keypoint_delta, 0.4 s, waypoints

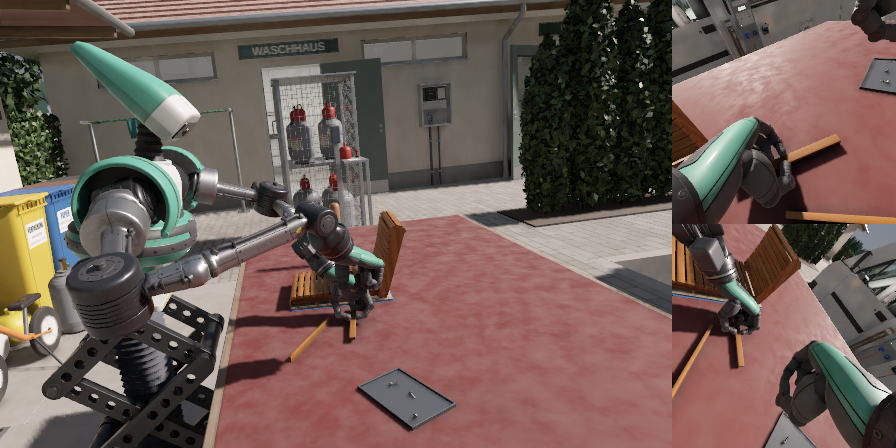R 11 358 852, 1 100 0, 68 -1 73, 0, tips 17 41 106, 20 49 107, 7 45 64, -10 42 57, -22 41 52. L -1 474 1010, -2 93 -38, -100 0 6, 2, tips 18 -33 107, 19 -57 108, 7 -44 67, -10 -41 59, -21 -40 54. Base. Camera 481, -2 22 97, 100 9 0

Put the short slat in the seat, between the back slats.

R500500500t500504498i500497499m500499500r500500500l500500500 L497431526507501503498501504t500497498i501504498m500500500r500500500l500500500 B500500500
